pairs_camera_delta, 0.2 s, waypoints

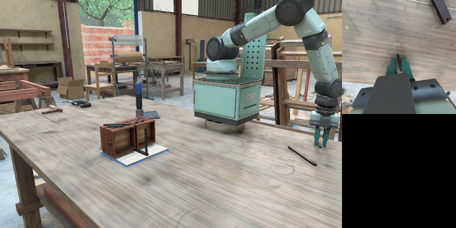R 600 115 1004, 1 96 26, -90 -11 43, 18. Camera 389, -1 -97 -26

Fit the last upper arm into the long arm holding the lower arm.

position x=+0 y=+2 z=+1 rotation rx=+0.0 ry=-0.2 rz=-0.1
